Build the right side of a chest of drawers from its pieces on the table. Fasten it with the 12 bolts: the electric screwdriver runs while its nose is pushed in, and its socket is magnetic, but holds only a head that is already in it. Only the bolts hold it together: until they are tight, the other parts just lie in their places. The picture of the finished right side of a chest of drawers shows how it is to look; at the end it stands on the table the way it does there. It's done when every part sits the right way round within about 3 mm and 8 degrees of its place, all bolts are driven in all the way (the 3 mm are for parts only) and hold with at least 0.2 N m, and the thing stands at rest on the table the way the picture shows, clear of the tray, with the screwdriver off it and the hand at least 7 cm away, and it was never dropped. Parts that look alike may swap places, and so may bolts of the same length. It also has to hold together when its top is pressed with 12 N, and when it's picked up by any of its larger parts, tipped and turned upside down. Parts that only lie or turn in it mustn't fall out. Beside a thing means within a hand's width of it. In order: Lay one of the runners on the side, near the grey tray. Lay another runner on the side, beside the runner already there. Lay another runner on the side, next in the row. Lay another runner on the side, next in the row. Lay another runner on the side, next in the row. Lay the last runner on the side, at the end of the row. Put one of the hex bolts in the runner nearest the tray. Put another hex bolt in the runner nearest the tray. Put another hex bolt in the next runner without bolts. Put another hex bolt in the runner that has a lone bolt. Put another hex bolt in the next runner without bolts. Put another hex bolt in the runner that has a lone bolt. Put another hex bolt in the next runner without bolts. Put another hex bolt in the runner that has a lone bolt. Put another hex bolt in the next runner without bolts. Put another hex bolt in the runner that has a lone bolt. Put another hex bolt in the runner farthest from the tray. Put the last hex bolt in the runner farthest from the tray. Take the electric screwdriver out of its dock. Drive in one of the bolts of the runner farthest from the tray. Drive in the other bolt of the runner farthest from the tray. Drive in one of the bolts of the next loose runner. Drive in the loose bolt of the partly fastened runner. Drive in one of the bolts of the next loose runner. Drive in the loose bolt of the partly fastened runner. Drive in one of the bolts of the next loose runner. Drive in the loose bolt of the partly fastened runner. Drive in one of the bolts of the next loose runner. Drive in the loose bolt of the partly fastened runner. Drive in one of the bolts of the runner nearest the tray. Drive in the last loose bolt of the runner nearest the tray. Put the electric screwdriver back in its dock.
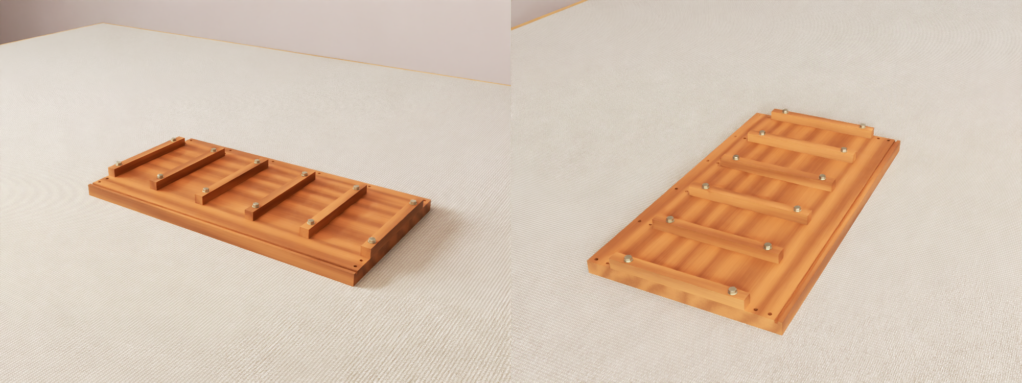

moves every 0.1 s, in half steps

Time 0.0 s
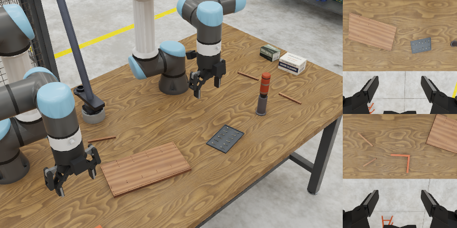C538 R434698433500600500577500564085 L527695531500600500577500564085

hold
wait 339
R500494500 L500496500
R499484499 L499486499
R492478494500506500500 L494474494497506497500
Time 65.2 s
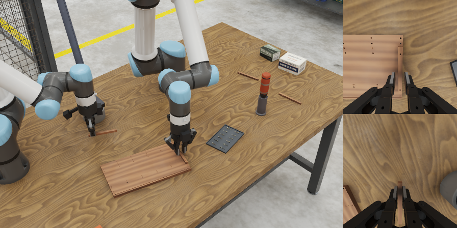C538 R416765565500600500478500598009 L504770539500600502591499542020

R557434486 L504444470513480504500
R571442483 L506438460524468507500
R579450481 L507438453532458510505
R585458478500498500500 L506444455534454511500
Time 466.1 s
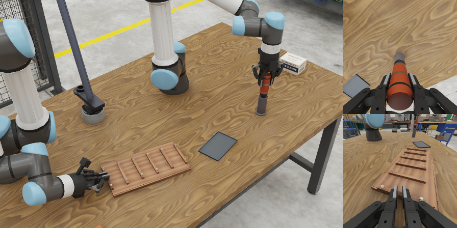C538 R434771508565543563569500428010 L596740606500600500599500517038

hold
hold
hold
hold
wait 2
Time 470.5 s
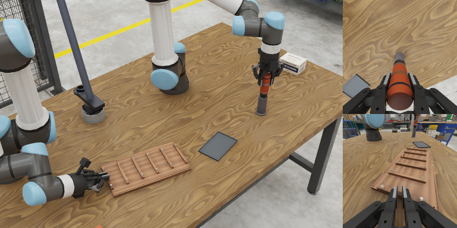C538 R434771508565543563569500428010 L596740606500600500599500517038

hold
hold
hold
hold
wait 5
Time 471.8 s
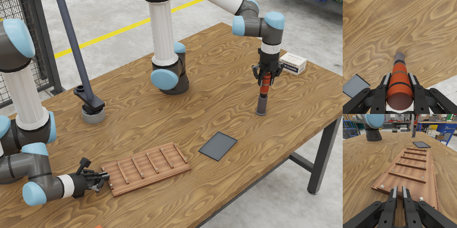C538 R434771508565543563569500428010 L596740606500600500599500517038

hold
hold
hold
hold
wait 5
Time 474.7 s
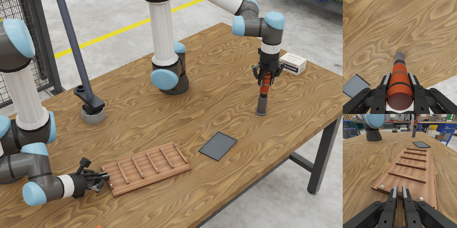C538 R434771508565543563569500428010 L596740606500600500599500517038

hold
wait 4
L500498500
L500488500
L500472500
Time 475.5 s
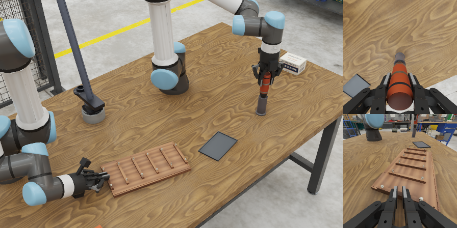C538 R434771508565543563569500428010 L596739606500600500599500517038

L501446501
L503428503
L504410501
L499402496
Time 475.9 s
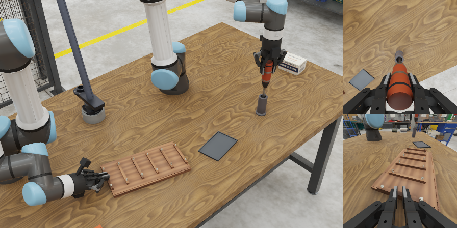C538 R434771508565543563569500428010 L597722606500600500599500517038

L486398486
L468410473500500503500
L442434456
L421460443499500504500
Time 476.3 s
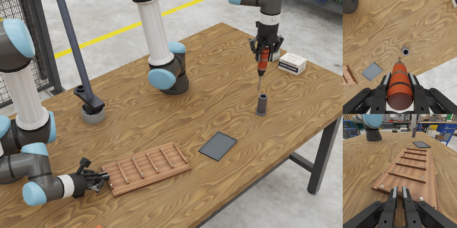C538 R434771508565543563569500428010 L587706599499600500598501517038

L415478437499500504500
L417486439500500506500
L415494440500500506500
L415498440497500506500
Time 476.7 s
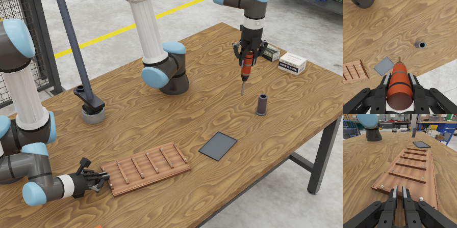C538 R434771508565543563569500428010 L568703586496600500598504518038

L417500436
L415502435499500504500
L415500437499500504500
L415498437497500506500
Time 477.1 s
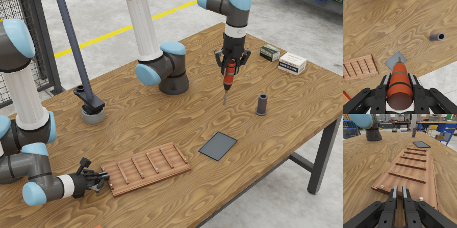C538 R434771508565543563569500428010 L550704572494600500598506517038

L417500439
L415504440499502504500
L418504440499502504500
L418504437499500504500
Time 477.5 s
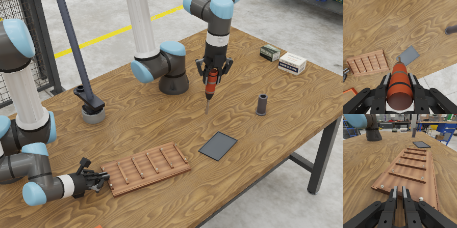C538 R434771508565543563569500428010 L532705559492600499598508517038

L414504436497500506500
L413506437
L411504439499500504500
L411504439499500504500
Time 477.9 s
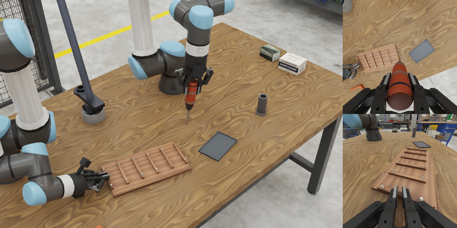C538 R434771508565543563569500428010 L513706545489599499598511517038

L410506437497500506500
L411506436
L414508436499500504500
L417512436499500504500
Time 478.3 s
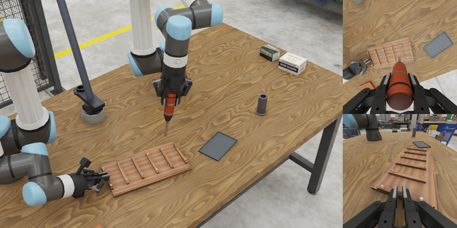C538 R434771508565543563569500428010 L493708532487599499598513517038

L418514437497500506500
L418514437497500506500
L417516439
L417518442499500504500
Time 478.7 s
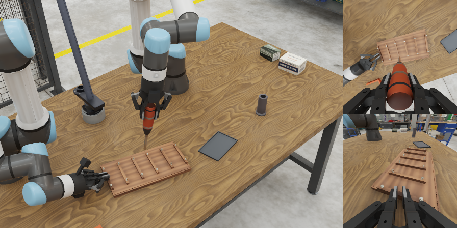C538 R434771508565543563569500428010 L475711519485599498597515517038

L417522439497500506500
L417528436497500506500
L420534439497500506500
L427540446497500506500
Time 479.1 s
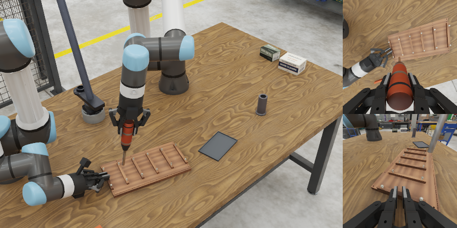C538 R434771508565543563569500428010 L458718506482598497597518517038

L442546456
L461546469499500504500
L477538483
L490526493
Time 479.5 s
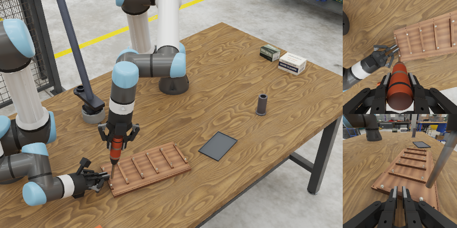C538 R434771508565543563569500428010 L450727500480598497597520517038

L499510499
L501502499
hold
hold
hold
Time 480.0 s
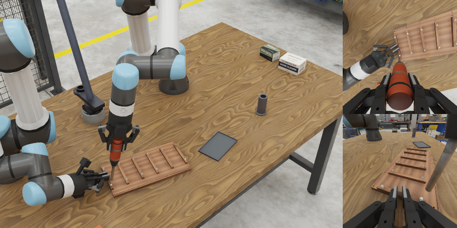C538 R434771508565543563569500428010 L450728500480598496596520517038

hold
hold
hold
hold
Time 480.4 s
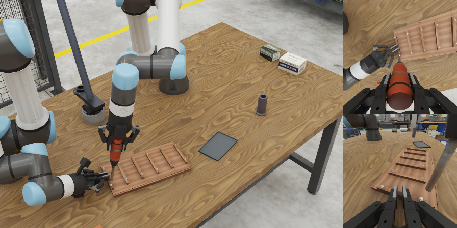C538 R434771508565543563569500428010 L450728500480598496596520517038

hold
hold
hold
hold
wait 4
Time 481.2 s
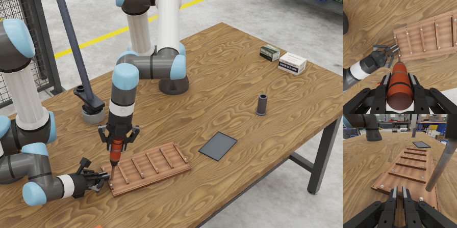C538 R434771508565543563569500428010 L450728500480598496596520517038

hold
hold
hold
hold
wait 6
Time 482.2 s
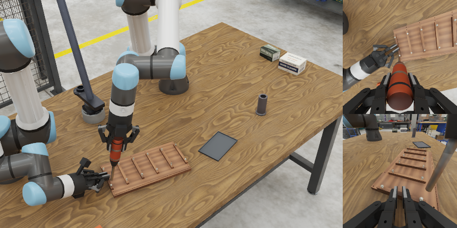C538 R434771508565543563569500428010 L450728500480598496596520517038

hold
hold
hold
hold
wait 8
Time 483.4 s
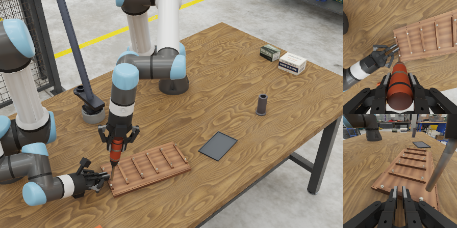C538 R434771508565543563569500428010 L450728500480598496596520517038

hold
hold
hold
hold
hold
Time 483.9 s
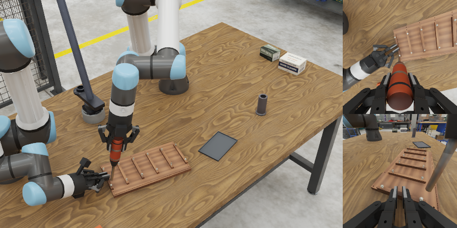C538 R434771508565543563569500428010 L450728500480598496596520517038

hold
hold
hold
hold
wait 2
